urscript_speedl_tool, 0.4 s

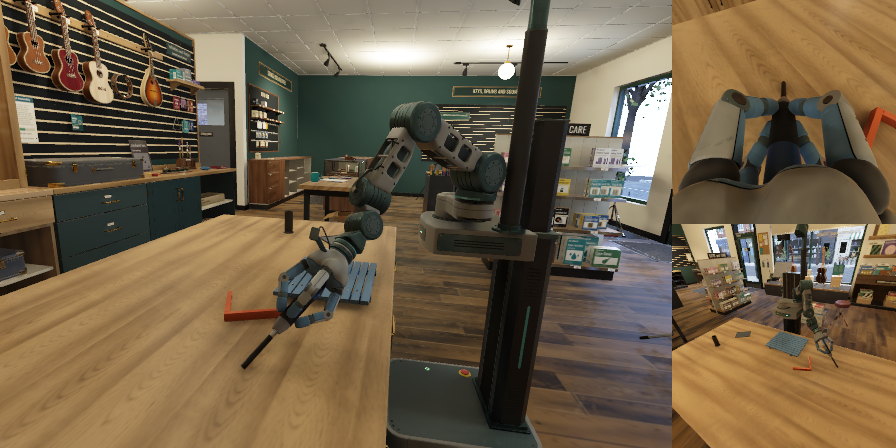R -76 326 653, -56 56 -60, -25 58 78, 25, tips 0 -23 155, 22 0 156, 0 22 156, -23 0 156. Base. Camera 398, 1 21 98, 100 -4 0

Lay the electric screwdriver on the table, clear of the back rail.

speedl(in_tool([-0.034, 0.035, 0.004, -0.28, -0.28, -0.01]), a=5)
rq_move(234)
set_thumb([0.000, -0.009, 0.004])
set_index([0.014, 0.000, 0.008])
set_middle([0.000, 0.013, 0.007])
set_ring([-0.014, 0.000, 0.007])
set_base([0.000, 0.000, 0.000])
